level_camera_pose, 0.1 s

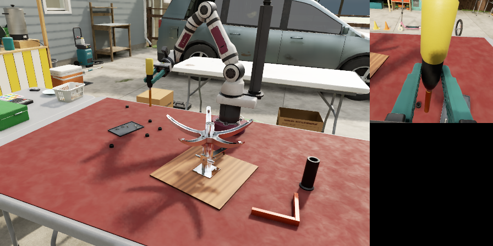R -150 310 1180, -43 32 -84, -89 0 46, 29. Camera 557, 1 40 92, 100 -3 0
R462577545457532416411500546029

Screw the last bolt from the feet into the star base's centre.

R457580553443533425421501561000
